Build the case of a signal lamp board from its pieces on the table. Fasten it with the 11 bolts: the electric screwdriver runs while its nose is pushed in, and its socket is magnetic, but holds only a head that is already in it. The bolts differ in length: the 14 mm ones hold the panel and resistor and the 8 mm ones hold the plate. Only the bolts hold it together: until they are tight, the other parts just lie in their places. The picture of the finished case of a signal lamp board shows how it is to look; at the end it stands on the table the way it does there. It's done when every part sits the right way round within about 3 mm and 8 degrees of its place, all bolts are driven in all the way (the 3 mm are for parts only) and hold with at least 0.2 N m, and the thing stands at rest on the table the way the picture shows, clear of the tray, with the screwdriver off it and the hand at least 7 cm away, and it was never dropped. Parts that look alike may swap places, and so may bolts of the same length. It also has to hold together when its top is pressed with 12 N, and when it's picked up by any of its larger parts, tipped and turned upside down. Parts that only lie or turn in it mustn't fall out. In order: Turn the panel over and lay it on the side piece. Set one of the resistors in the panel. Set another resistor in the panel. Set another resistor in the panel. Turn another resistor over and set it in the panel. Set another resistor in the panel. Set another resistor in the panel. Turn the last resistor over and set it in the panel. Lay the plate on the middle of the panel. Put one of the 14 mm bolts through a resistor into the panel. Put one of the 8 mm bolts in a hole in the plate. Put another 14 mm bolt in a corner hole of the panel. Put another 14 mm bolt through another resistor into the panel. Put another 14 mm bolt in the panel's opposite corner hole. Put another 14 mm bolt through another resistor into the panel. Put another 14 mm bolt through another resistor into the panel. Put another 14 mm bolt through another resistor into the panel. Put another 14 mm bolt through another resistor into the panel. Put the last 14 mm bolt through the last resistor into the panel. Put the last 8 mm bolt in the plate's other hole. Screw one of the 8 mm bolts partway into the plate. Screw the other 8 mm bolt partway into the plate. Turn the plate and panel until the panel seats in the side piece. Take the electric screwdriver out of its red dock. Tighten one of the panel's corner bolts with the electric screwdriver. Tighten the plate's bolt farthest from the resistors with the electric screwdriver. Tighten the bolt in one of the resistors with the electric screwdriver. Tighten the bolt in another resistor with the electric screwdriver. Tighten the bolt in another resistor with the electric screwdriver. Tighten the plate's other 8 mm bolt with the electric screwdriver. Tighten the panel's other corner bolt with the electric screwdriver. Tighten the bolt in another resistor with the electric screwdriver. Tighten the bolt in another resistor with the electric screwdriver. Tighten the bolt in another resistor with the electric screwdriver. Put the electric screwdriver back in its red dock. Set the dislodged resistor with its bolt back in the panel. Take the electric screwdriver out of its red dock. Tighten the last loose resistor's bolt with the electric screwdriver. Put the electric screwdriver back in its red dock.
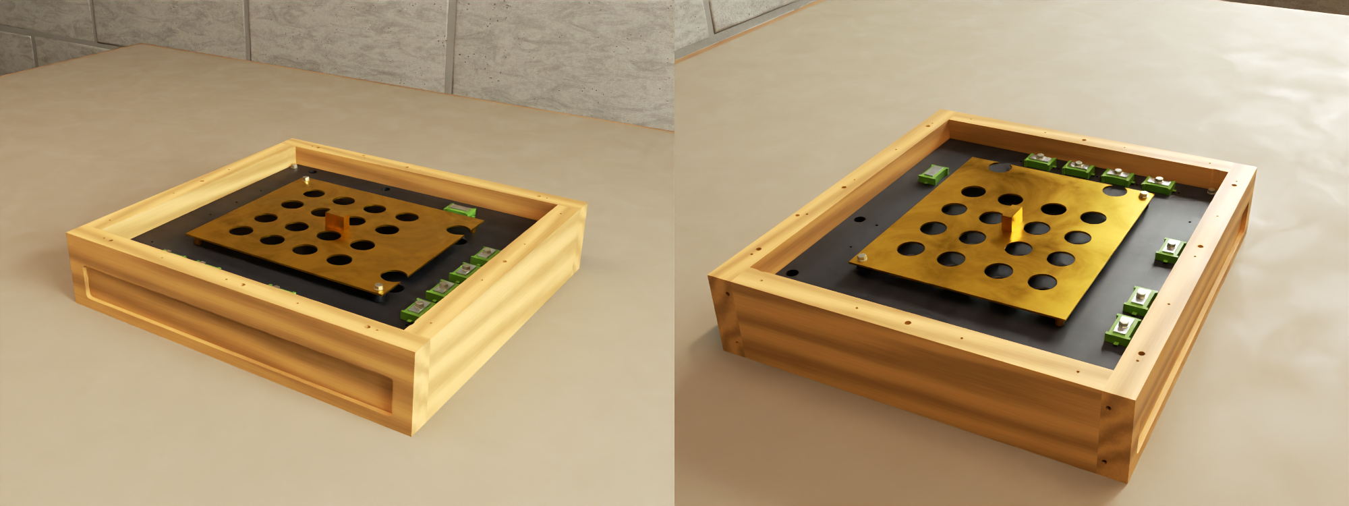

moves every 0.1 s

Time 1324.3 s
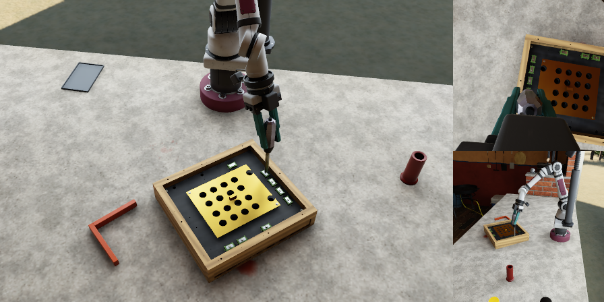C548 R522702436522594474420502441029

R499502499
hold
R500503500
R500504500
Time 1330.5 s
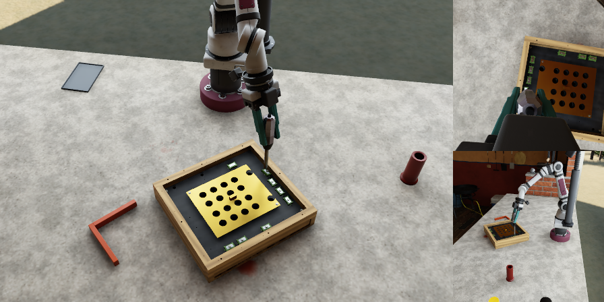C548 R521699435522594474420502441029

R501476501499499500500
R501483500
R500494500500500500500
hold
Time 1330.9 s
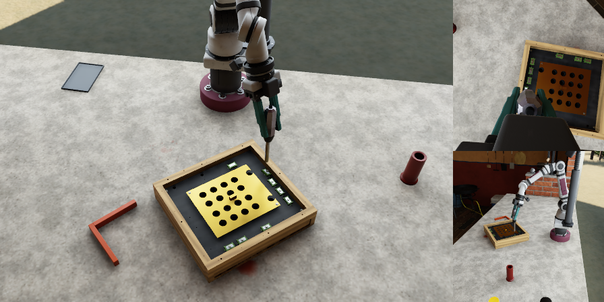C548 R522693436522594473420502440029

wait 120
R500500500
R502504499
R504509499
R507515498
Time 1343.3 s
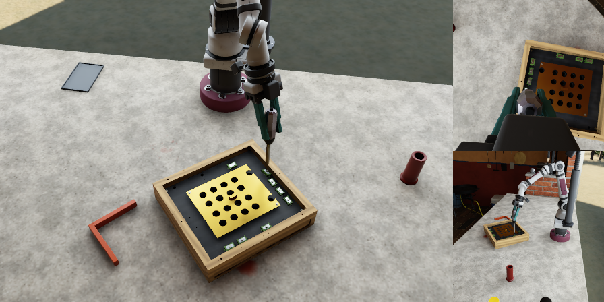C548 R522695435522594473420502440029

R508519498
R506517499
R502512500
R500507500
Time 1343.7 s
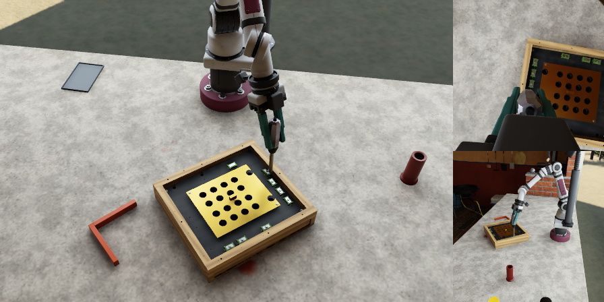C548 R525702435522594473420502440029

R499505501
hold
R499500502
R499500502
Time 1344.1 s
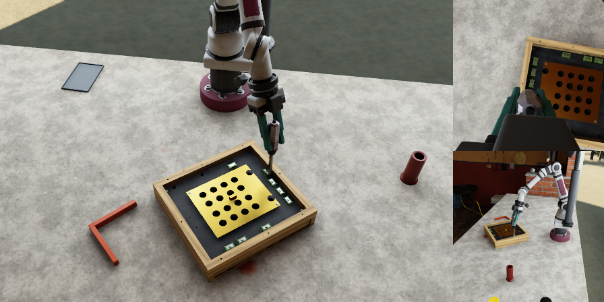C548 R524703435522594473420502440029

R499500502
hold
R499500501
R498500501
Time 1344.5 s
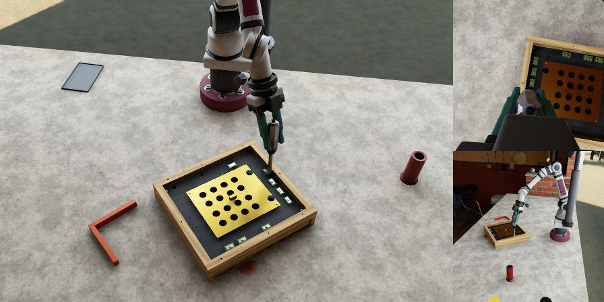C548 R524704436522594473420502440029

hold
R498500501
hold
R498500501
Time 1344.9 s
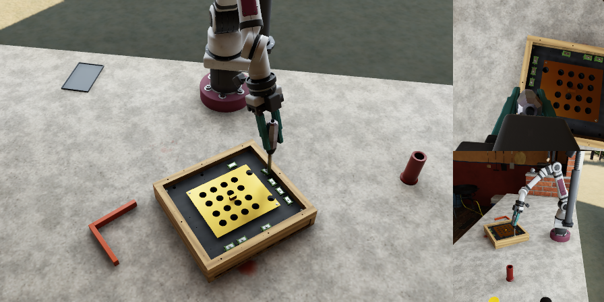C548 R524704436522594473420502440029

hold
R498500501
R498500501
R497500502
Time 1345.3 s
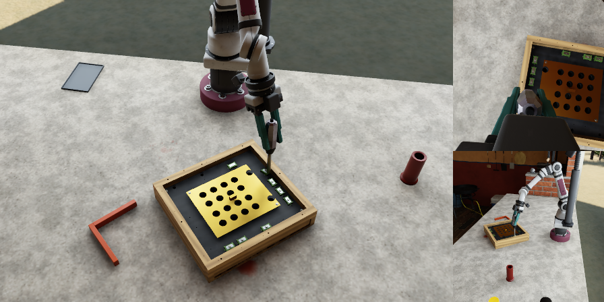C548 R523704436523594473420502440029

hold
R497501502
hold
R498500502
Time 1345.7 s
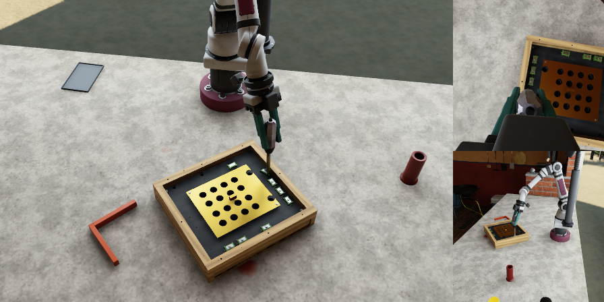C548 R523703436523593472420502440029

R499499502
R499497503
R500494502
R500492498
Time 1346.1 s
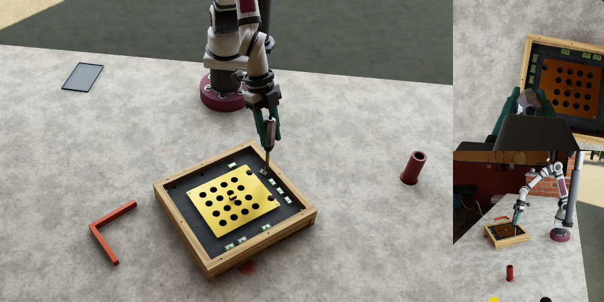C548 R522702437522594473420502440029

R499490496
R498491494
R498492493
R499495496
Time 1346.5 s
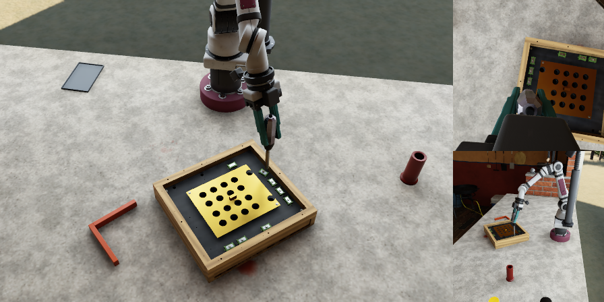C548 R522699435522594474420502440029

hold
R500499500
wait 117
R499500500
R494503500
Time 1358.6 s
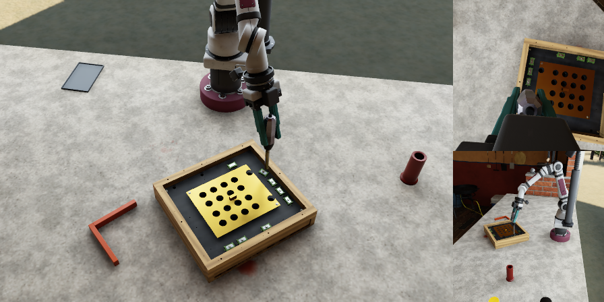C548 R522698434522594473420502440029

R490505501
R490507501
R492507501
R495507501
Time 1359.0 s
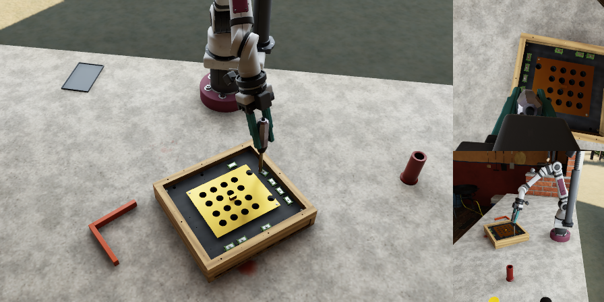C548 R518702435522594473420502440029

R499506501
R501504500
hold
R501500500
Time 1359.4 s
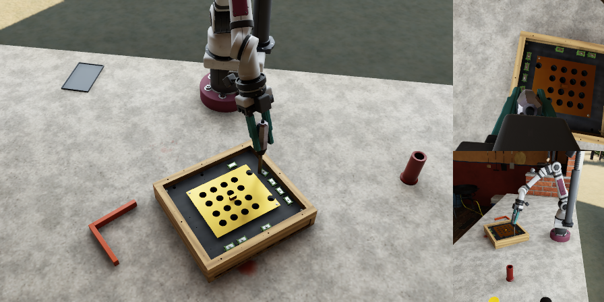C548 R518703435522594473420502440029

R502500500
hold
R501499500
R501499501
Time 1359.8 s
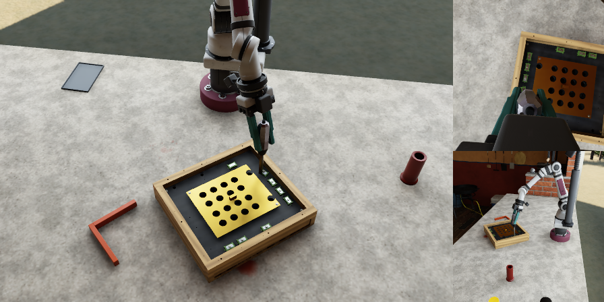C548 R518703435522594473420502440029

R502499501
hold
R501499500
R501499500
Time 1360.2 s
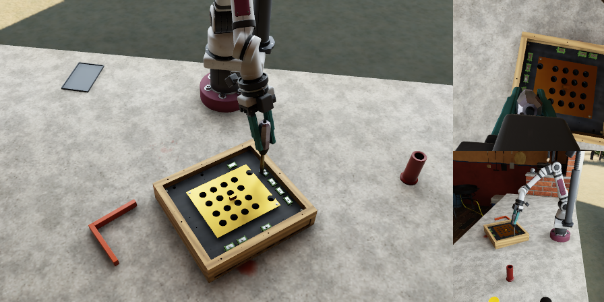C548 R519703435522594473420502440029

R502500500
hold
R500499500
R499498500
